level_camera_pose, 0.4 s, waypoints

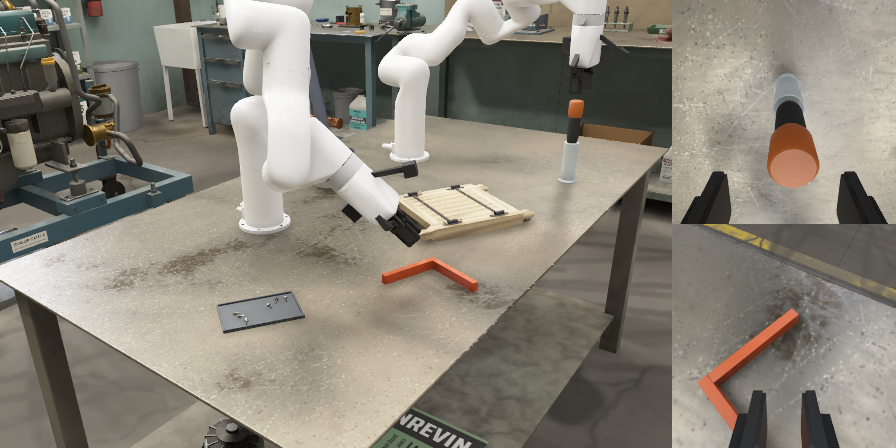R 118 479 1077, 71 70 -13, -18 1 -98, 20. L 637 325 1650, 0 100 0, -64 0 -77, 62. Camera 596, -1 39 92, 100 3 0
R530620519571570487482501402020 L659581662500600500436500423062

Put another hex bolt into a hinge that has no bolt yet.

R508622507572551453445500416020
